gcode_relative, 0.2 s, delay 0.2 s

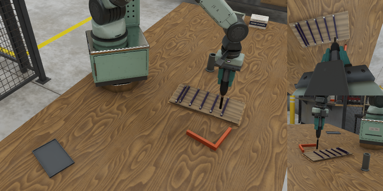R 342 370 184, 2 5 -100, 65 75 5, 30. Camera 1068 -148 809, -74 19 -65, 24 97 1

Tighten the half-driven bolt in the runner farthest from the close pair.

G91 G1 X1.1 Y0.2 Z0.2 A0.0 B0.0 C0.0 S0.0
